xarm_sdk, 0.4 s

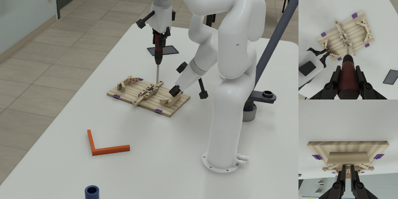R 280 10 75, 53 -15 -83, 29 96 1, 11. L 376 -64 252, 3 0 -100, 70 -71 2, 34. Camera 65 1464 896, 19 -84 -51, -97 -24 4
right.set_servo_cartesian([279.7, 10.2, 74.9, 179.2, 33.6, 162.5])
right.set_gripper_position(104)
left.set_servo_cartesian([375.7, -63.9, 251.6, 179.1, -1.2, 44.8])
left.set_gripper_position(322)

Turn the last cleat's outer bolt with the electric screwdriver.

right.set_servo_cartesian([278.6, 6.4, 67.0, 179.5, 33.3, 162.7])
right.set_gripper_position(107)
left.set_servo_cartesian([375.8, -61.9, 245.5, 179.1, -1.2, 44.8])
left.set_gripper_position(0)
